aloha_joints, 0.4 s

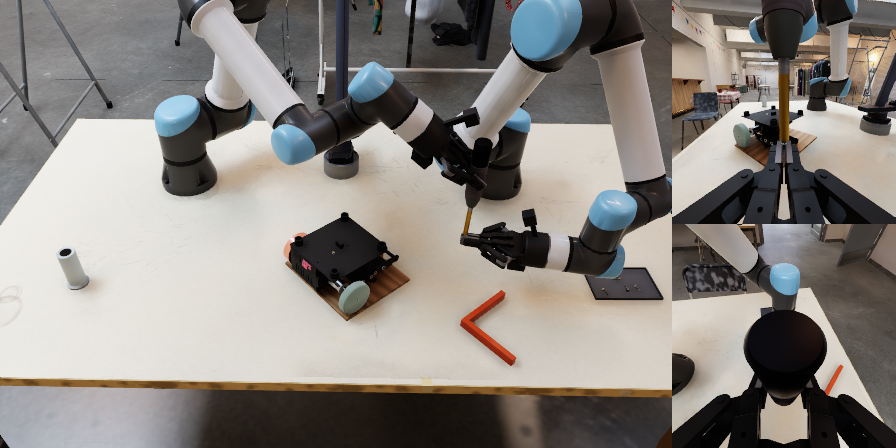R joints 43 23 94 163 62 -25, 432 263 293, 14 77 -63, 98 -18 1, 33. L joints -32 26 119 53 42 -2, 436 284 128, -17 -98 3, -99 17 -1, 1. Camera 1334 13 937, -76 -2 -65, -2 100 0
[-0.553, 0.462, 2.076, 0.918, 0.728, -0.040, 0.02, 0.751, 0.407, 1.644, 2.836, 1.086, -0.444, 0.38]

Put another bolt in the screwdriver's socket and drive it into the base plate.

[-0.553, 0.462, 2.075, 0.912, 0.728, -0.043, 0.00, 0.749, 0.413, 1.647, 2.843, 1.085, -0.445, 0.27]
